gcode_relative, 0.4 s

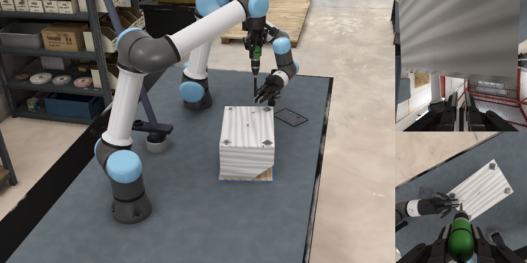R 415 112 432, 0 -1 -100, -44 -90 0, 35. L 427 143 208, -34 -93 -11, 94 -35 0, 13. Camera 736 -1582 1143, -28 80 -53, 95 29 -6

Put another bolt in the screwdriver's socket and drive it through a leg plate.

T1 G91 G1 X-0.4 Y-2.9 Z1.0 A0.0 B0.0 C0.0 S25.0
T2 G91 G1 X0.0 Y1.0 Z2.2 A0.9 B-0.6 C0.0 S13.0
